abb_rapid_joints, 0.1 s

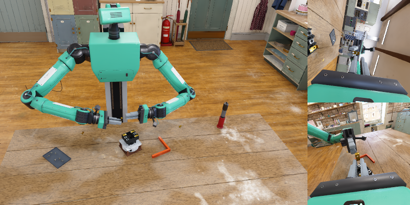R joints 52 44 -69 109 -58 34 -62, 519 -2 223, 1 97 -26, 100 -1 -1, 10. L joints 22 42 -39 115 -57 34 21, 505 48 249, 19 -98 5, 4 6 100, 10. Torso joints 655. Base. Camera 1636 -33 1166, -80 16 -58, 16 99 5
T_ROB_R: MoveAbsJ [52.1,43.8,-69.0,109.0,-58.3,34.3,-62.4], vmax, fine, tool0;
T_ROB_R: g_MoveTo 10.3;
T_ROB_L: MoveAbsJ [22.1,41.5,-38.7,115.2,-56.8,33.5,20.9], vmax, fine, tool0;
T_ROB_L: g_MoveTo 10.2;
Set_torso [654.8];
Set_base [0.0,0.0,0.0];

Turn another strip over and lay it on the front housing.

T_ROB_R: g_MoveTo 7.7;
T_ROB_L: MoveAbsJ [22.4,41.2,-39.0,115.0,-57.0,33.4,21.1], vmax, fine, tool0;
